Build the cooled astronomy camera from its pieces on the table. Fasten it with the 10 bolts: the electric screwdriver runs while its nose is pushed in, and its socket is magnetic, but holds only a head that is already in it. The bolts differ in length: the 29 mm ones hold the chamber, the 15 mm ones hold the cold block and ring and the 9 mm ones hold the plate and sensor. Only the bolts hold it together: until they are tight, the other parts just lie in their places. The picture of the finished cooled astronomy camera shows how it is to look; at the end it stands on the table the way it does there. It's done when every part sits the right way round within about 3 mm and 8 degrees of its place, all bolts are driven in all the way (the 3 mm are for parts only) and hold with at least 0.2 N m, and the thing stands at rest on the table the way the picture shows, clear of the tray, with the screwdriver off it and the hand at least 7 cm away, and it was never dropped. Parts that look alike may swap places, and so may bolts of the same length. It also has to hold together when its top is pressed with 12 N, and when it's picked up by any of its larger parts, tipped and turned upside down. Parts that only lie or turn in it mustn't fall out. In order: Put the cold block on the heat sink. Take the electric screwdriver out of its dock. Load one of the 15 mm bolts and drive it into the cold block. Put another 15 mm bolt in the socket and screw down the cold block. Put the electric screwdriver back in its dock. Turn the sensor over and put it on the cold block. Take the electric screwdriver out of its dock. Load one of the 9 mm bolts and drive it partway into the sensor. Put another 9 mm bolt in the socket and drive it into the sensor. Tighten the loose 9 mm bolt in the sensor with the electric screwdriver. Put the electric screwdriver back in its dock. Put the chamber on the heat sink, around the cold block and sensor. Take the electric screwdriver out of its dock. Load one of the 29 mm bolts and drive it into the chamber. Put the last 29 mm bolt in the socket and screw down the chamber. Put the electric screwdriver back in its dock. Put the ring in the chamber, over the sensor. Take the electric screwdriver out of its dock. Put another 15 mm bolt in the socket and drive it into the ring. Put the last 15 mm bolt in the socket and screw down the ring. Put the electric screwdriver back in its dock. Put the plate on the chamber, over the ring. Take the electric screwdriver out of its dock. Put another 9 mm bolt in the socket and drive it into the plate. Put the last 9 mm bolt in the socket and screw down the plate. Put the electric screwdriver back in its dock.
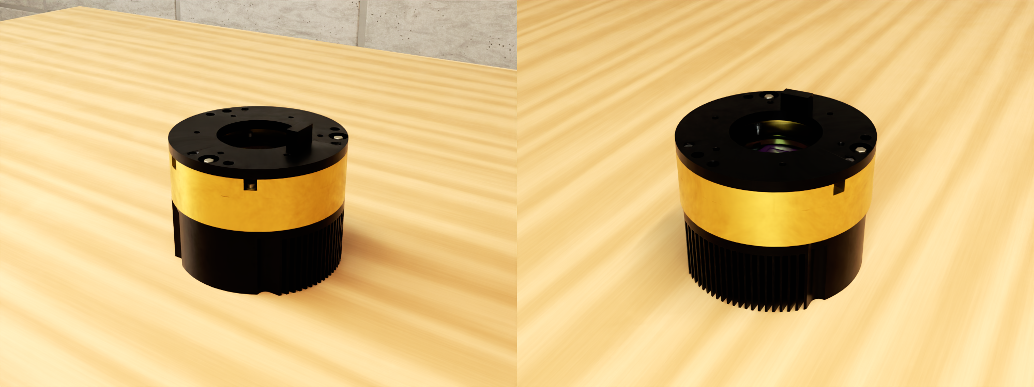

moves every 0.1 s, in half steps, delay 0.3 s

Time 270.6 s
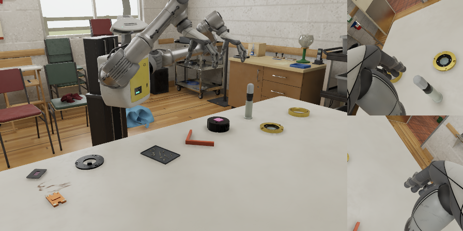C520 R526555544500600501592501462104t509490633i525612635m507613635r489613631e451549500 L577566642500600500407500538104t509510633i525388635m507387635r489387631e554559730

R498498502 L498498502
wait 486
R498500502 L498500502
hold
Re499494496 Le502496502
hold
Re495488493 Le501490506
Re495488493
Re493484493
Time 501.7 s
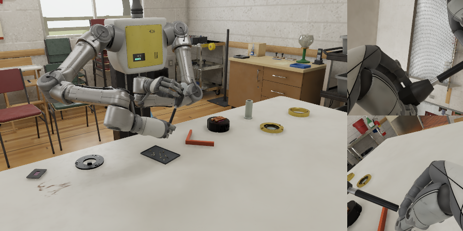C520 R492612511535545582589510456000t519545623i520556624m507549568r488546561e379572528 L503585533589532468505563577027t515473634i525429635m506429635r489430631e520610624

Rt500508496 Lt499469489
Rt500508497 Lt499469489
Rt500508497 Lt499469489
Rt500508496 Lt499469489
Rt500507496 Lt499469489
Rt500507496 Lt499469489
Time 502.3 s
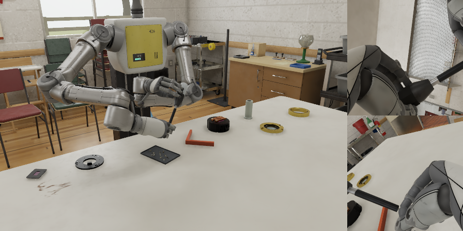C520 R492612511535545582589510456000t519545622i520556624m507549568r488546561e379572528 L503586533589533468504563577027t515473634i525429635m506429635r489430631e520610624

Rt500508496 Lt499469489
Rt500508497 Lt499469489
Rt500508497 Lt499469489
Rt500508496 Lt499469489
Rt500507497i501495497 Lt499469489
Rt500505497 Lt499469489
Rt500505497i501496498 Lt499469489
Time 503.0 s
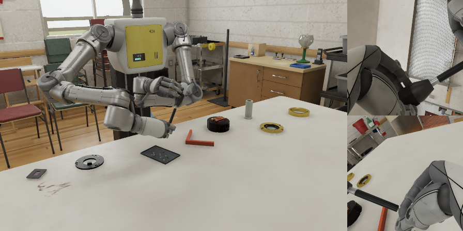C520 R492612511535545582589510456000t519545622i520556624m507549568r488546561e379572528 L503585533589533468504563577027t515473634i525429635m506429635r489430631e520610624

Rt500504498i501497499m500499501 Lt499469489
Rt500504498m500499502r501499501 Lt499469489
Rt500503498i500498499r501499502 Lt499469489
Rt500503498m500500502 Lt499469489
Rt500503498m500500502r500499502 Lt499469489
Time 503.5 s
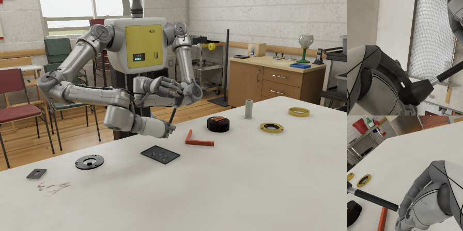C520 R492612511535545582589510456000t519545622i520556624m507548568r488546561e379572528 L503585533589533468504563577027t515473634i525429635m506429635r489430631e520610624

Rt500503499m500500502 Lt499469489
Rt500503499i500499500m500500502r500500502 L499496504t499469489e505494493
Rt500503499 Lt499469489e512490490
Rt500503498i500499499r500500501 L501494506t499469489
Rt500503499m500500501 L505490509t499469489
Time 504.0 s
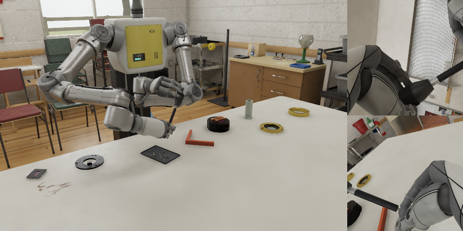C520 R492612511535545582589510456000t519545622i520556623m507548571r489545563e379572528 L503585533589533468504563577027t515473634i525429635m506429635r489430631e520610624

Rt500503499 L504488511t499469489
Rt500503499 L502490510t499469489
Rt500502499r500500501 Lt499469489
R499500504i500497499 L499494504t499469489
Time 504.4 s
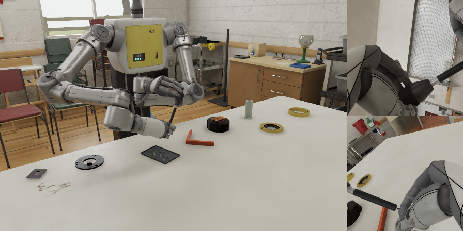C520 R492612511535545582589510456000t519545622i520557623m507548572r489545565e379572528 L503585534589533468504563577027t515473634i525429635m506429635r489430631e522609623

Lt499469489
R501498504 Lt499469489
R502496502 Lt499469489
Lt499469489
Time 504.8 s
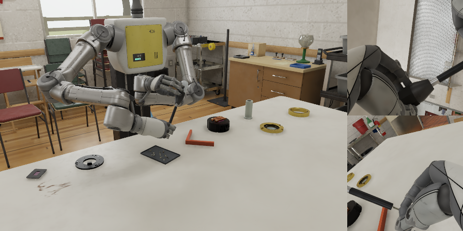C520 R492612511535545582589510456000t519546622i520556623m507548573r489545565e379572528 L504584535589533468504563577027t515473634i525429635m506429635r489430631e522609624

R499496504 Lt499469489
R499498504 Lt499469489
Lt499469489
Lt499469489
R501496504 Lt499469489
Lt499469489
Lt499469489
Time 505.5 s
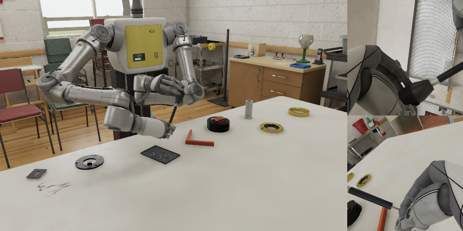C520 R492612511535545582589510456000t519546622i520556623m507548573r489545565e379572528 L504584535589532468504563577027t515473634i525429635m506429635r489430631e522609623

R500498502 Lt499469489
Lt499469489
Lt499469489
Lt499469489
Lt499469489
Lt499469489
Lt499469489
Lt499469489
Lt499469489
Lt499469489
Lt499469489
Lt499469489
Lt499469489
Lt499469489
Lt499469489
Lt499469489
Ri500499500m500500501 L503496507t499469489
Rt500498500i500502500m500499503r500499503 L508494513498502498500t499469489
Rt499495500i499505500m499499506r500499505 L516494529497504491500t499469489
R501498504t499494500i499506500m499500506r500499505 L529496545498510484500t499469489e564502532
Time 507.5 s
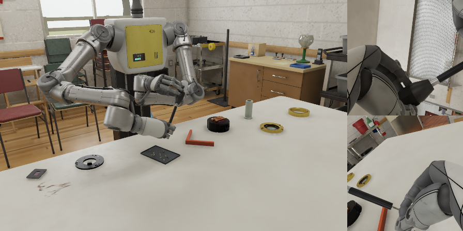C520 R492612511535545582589510456000t519546622i520556623m507548573r489545565e379572528 L504584535589532468504563577027t515473634i525429635m506429635r489430631e522609624

L545500562498516475500t499469489
Rt500498501 L559506578499522467500t499469489
R505500509m500500501 L565512587502524464500t499469489e639478594
R514502516500498500500 L567514591506526462500t499469489
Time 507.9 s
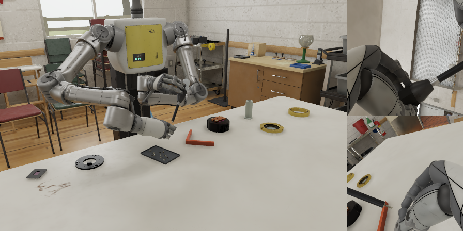C520 R492612511535545582589510456000t518542622i519560623m507547578r489544570e379572528 L507583540590527464511564576027t515473634i525429635m506429635r489430631e530610628

R528508529500492500500 L569514592509524465500t499469489e637442610
R544512543500488500500 L573512590513522468500t499469489
R560518558500484500500e557518495 L575510589519522471500t499469489
R567522567500482500500 L571510590522520475500t499469489e603398617
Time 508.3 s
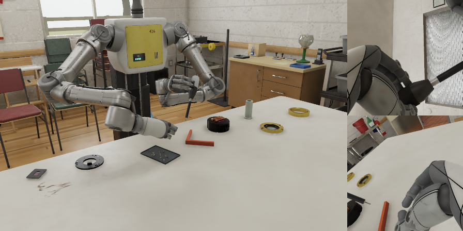C520 R494613513534545583590511457000t518540623i519562624m507547580r489544571e381573528 L521585558584503447544554572027t515473634i525429635m506429635r489430631e564603653

R570524572500482498500 L567508591524516477500t499469489
R572524574500482498500 L563506589527512480500t499469489e568382612
R572524574502480500500 L564506587529510484500t499469489
R572524572500480500500 L564506585530506486500t499469489
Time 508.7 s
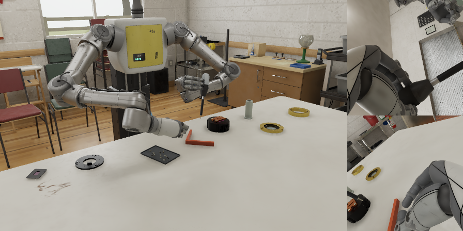C520 R506617525523544587594511469000t518540623i519562624m507547580r489544571e394578527 L535587576574495433564533569027t515473634i525429635m506429635r489430631e586582679

R568524571500482500500e587518511 L560510580530502490500t499469489e520380592
R561520562500484500500 L552514571527500494500t499469489
R547518550500488500500 L538518554521500495500t499470489
R531512535500492498500 L525522536515498496500t499470489
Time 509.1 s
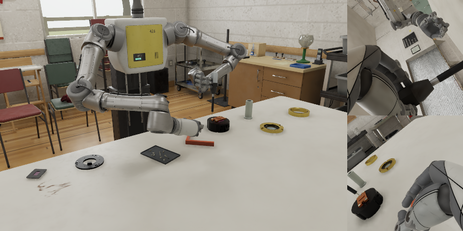C520 R519622539512543589598511482000t518540623i519562624m507547580r489544571e408582529 L547589592570501428571513569027t515473634i525429635m506429635r489430631e593563696

R515504521500494498500 L513520520t499470489
L503516507t498470489
R498498500498500500500 L500508502t498470489
L498502502502500500500t498470489
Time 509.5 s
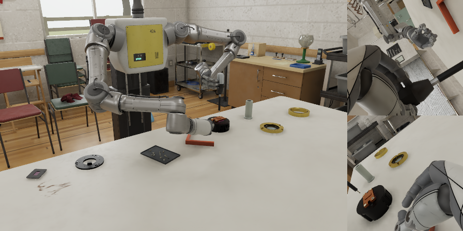C520 R530626550503542591599510492000t518540623i519562624m507547580r489544571e422585532 L556594604570510429571499570027t515472634i525429635m506429635r489430631e594546710

L498498502t498470489
Lt498470490m500509497
R498498502 Lt498470490
Lt498470490
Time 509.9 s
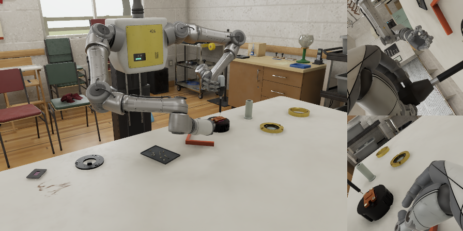C520 R531627551502543590599510493000t518540623i519562624m507547580r489544571e422585532 L557596605570511429571498570027t515472634i525429635m506429635r489430631e593547710

Lt498470489
Lt498470489
Lt498470489r501505499
Lt498470489
Lt498470489
Lt498470489
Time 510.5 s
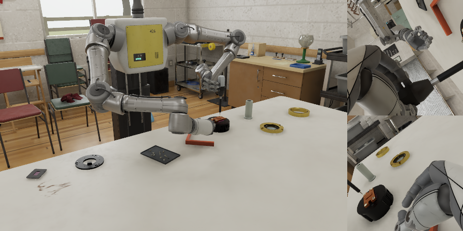C520 R531627551502543590599510493000t518540623i519562624m507547580r489544571e422585532 L557596605570511429571498570027t515472634i525429635m507429635r489429631e593547710

Lt498470490
Lt498470490
Lt498470490
Lt498470489
Lt499470489
Lt499470489
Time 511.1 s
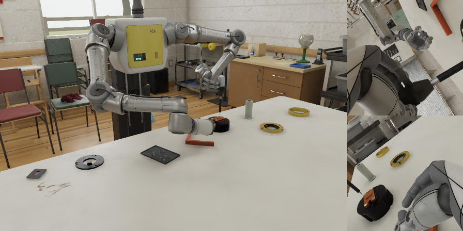C520 R531627551502543590599510493000t518540623i519562624m507547580r489544571e422585532 L557596605570511429571498570027t515472634i525429635m507429635r490429632e594547710

Lt499470490
Lt499470490
Lt499470490
Lt499470490
Lt499470490
Lt499470489
Lt499470489
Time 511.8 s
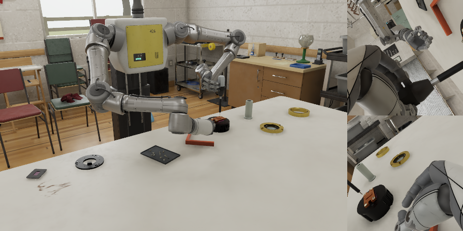C520 R531627551502543590599510493000t518540623i519562624m507547580r489544571e422585532 L557596605570511429571498570027t515472634i525429635m507429635r490429632e594547710

Lt499470490
Lt499470490
Lt499470490m500509496
Lt499470490
L498496500t499470490
L501496496t499470490
L501498494502500498500t499470490r499506498
L501498496t499470490
L500498498502500500500t499470490
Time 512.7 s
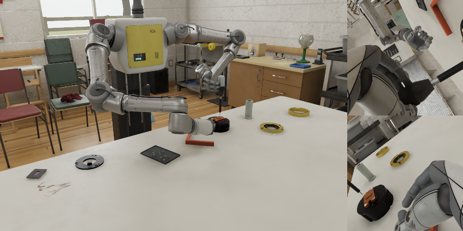C520 R531627551502543590599510493000t518540623i519562624m507547580r489544571e422585532 L557596605570511429571498570027t515473634i525429635m507429635r490429632e594547710

Lt499470490
L498496500t499470490
Lt499470490
Lt499470490
